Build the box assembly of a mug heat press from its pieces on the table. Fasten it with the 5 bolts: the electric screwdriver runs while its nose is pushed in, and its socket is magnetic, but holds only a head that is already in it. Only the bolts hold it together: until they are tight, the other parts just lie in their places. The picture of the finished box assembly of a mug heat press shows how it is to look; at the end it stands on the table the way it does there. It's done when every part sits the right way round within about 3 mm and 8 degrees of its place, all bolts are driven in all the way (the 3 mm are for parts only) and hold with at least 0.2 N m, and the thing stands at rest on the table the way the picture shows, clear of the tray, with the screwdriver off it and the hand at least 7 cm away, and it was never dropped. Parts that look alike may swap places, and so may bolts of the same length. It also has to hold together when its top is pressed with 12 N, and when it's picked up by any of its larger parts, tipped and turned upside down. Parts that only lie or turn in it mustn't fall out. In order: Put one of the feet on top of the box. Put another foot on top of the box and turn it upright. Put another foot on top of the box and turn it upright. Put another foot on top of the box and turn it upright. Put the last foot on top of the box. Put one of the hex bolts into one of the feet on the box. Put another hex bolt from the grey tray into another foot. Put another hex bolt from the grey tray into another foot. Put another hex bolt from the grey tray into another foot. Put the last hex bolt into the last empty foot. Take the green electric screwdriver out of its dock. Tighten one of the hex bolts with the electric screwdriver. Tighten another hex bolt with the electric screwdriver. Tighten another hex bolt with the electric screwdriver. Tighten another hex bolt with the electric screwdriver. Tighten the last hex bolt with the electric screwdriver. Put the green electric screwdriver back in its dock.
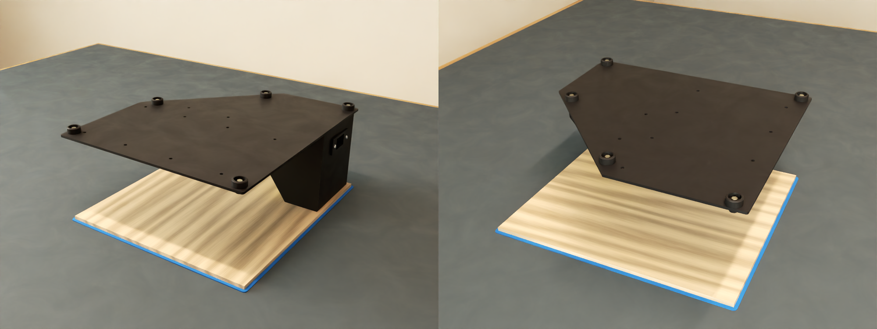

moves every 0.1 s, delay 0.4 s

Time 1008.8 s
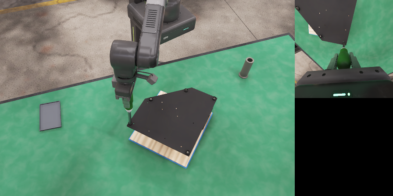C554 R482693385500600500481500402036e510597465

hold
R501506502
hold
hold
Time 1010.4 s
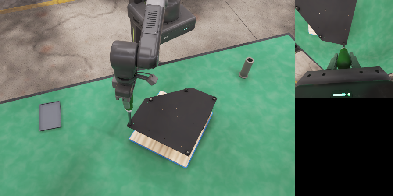C554 R482693385499600500481500402036e510597465

R501505502
hold
hold
hold
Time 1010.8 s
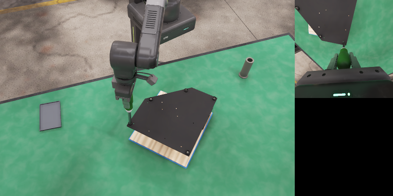C554 R482693385500600500481500402036e510598465

R500505502
hold
hold
R501505502
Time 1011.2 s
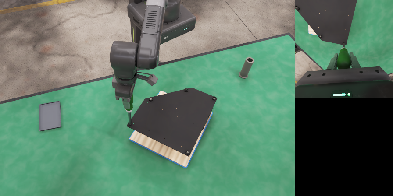C554 R482693385500600500481500402036e510598465

hold
hold
hold
R500505502
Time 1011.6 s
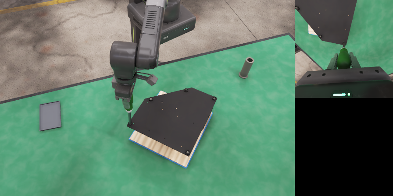C554 R482693385500600500481500402036e510598465

hold
hold
hold
hold
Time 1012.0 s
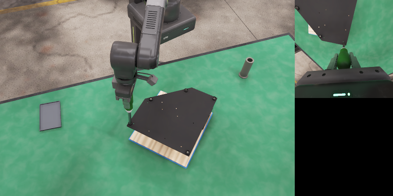C554 R482693385500600500482500402036e510598465

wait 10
R501502502
R501498502
R503489505
R505481509500499500500
R512477521501497500500
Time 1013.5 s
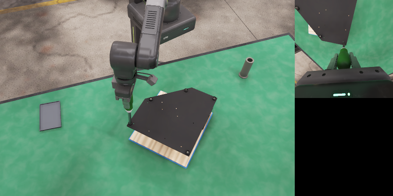C554 R482693385500600500481500402036e510598465

R520482533501495500500
R525490539500493500500
R525494540500493500500
R523496537500494500500
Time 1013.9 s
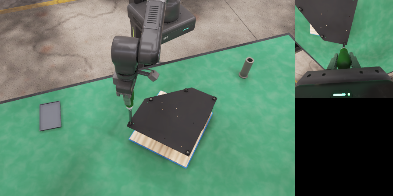C554 R483688387499600500482500402036e511595467

R521497532500495499500
R517498526500496499500
R513498521500497500500
R509498515
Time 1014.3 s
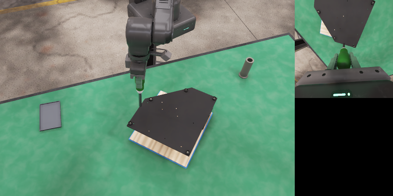C554 R494685405499600500492500400036e517582483

R506498511501499500500
R503498506
R501499503500500500500
hold
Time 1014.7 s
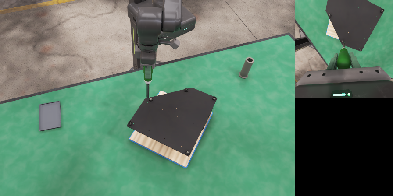C554 R500685413499600500496500400036e519578490

hold
R501498501
hold
hold
hold
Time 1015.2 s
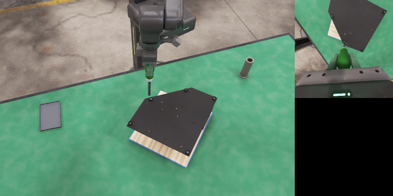C554 R501685414500600501497501400036e519577491

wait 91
R502500501
R503502501
R504505501
R504507501
R503507501
R502506501
R501503501
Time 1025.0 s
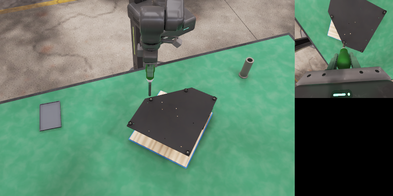C554 R501685414500600501497501400036e520577490

R501501501
hold
R500499502
hold
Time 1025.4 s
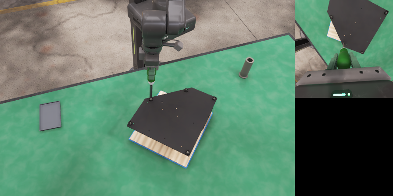C554 R503689414500600501497501400036e520578488

hold
hold
hold
hold
hold
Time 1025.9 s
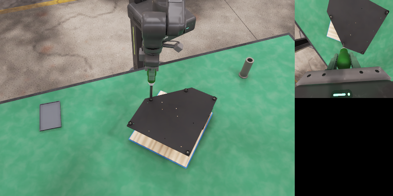C554 R503690414500600501497501400036e520579488

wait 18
R501499502
R501501502
R501502502500501500500
R500502502500508500500
R500501502499515500500
R500500502500519500500
R501499502500520500500
R501499501500520500500
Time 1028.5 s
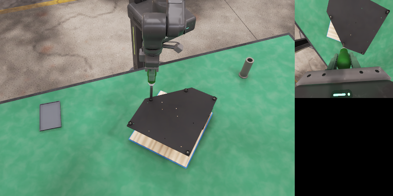C554 R503691414499600501495501400036e520579488

R501499501499519500500
R500499501499519500500
R500499501499519500500
R500499501500520500500
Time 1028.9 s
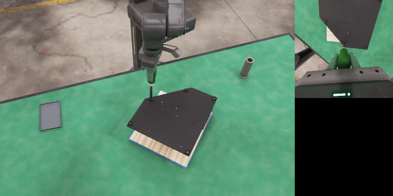C554 R503691414499600501467501405036e520579487

R500499501500520500500
R500499501499519500500
R501499502499519500500
R501499501499519500500
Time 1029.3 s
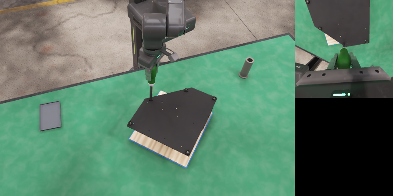C554 R503691414499600501439500421036e520579487

R500499501500519500500
R500499501500519500500
R500499502499518500500
R501499502499512500500
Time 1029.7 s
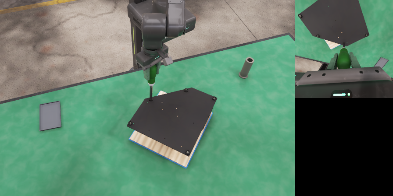C554 R503691414499600501421500439036e520579487

hold
hold
hold
hold
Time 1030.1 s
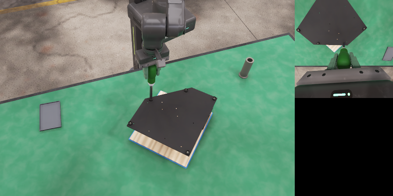C554 R503691414499600500407500462036e520579488

hold
hold
hold
hold
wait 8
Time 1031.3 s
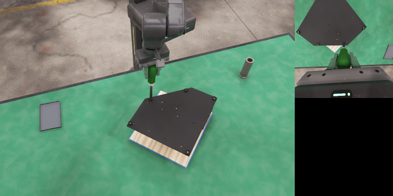C554 R503691414499600500407499464036e520579488

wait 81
R500500501
R500502501
R501504501
R501504501
R501504501
hold
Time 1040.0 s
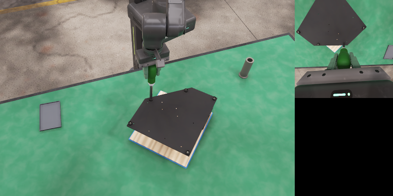C554 R503691414499600500407500464036e520579487

R500504501
hold
R501504501
hold
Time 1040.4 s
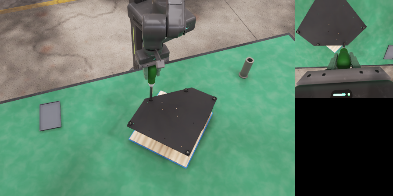C554 R503692414499600500407499464036e520579487

R501504501
hold
R500505501
hold
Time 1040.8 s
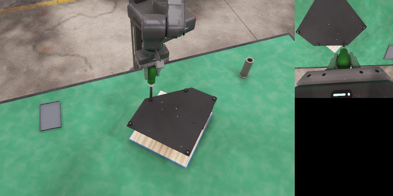C554 R503693414499600500407499464036e520579487

hold
R501504501
hold
hold
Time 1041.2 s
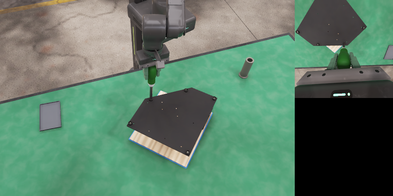C554 R503693414499600500407500464036e520579487

R500505501
hold
hold
R501504501
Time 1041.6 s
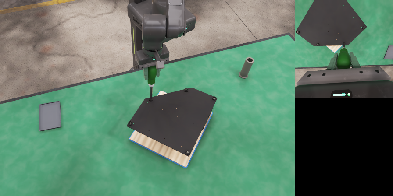C554 R503693414499600500407499464036e520580487

hold
R501505501
hold
hold
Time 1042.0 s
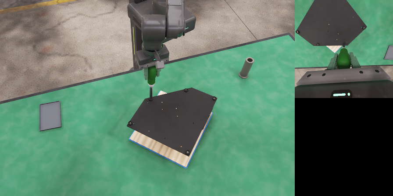C554 R503693414499600500407500464036e520580487

hold
hold
hold
hold
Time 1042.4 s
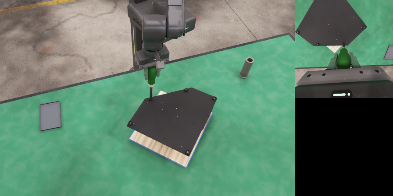C554 R503693414499600500407499464036e520580486

hold
hold
hold
R501505501
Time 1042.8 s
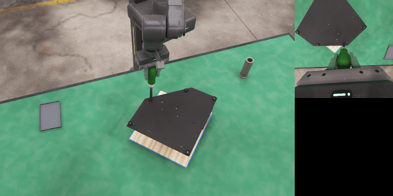C554 R503693414499600500407499464036e520580486

hold
hold
hold
hold
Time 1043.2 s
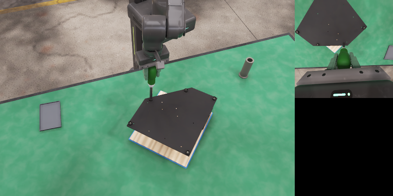C554 R503693414499600500407499464036e520580486

hold
hold
hold
hold
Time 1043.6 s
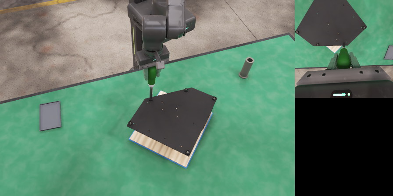C554 R503693414499600500407499464036e520580486

hold
hold
hold
hold
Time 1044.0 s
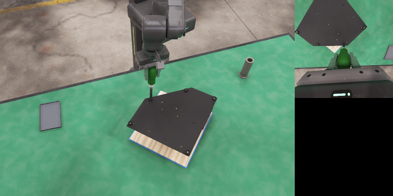C554 R503693414499600500407499464036e520580486

hold
hold
hold
hold
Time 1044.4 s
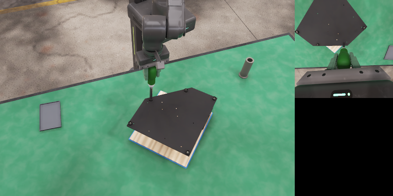C554 R503693414499600500407499464036e520580486

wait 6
R500501501
R501496501
R504488502500497500500
R511480504500492500500
R519477507500483499500
R524484510500473499500
R526491510500467500500
R527494510500465500500
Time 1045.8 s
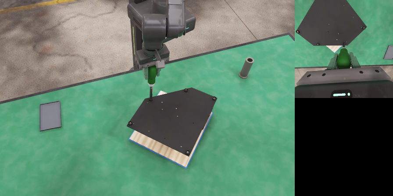C554 R503692414499600500407499462036e520579488

R527496510500465500500
R527498510500465500500
R527498510500465499500
R528498511500465499500
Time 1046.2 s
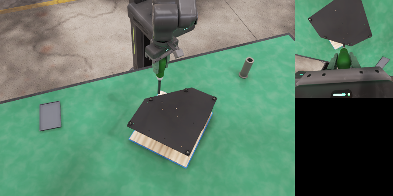C554 R514685418499600500431500427036e525575495

R526498510500466500500
R524498509500469500500
R521499508500475500500
R518499507500480500500
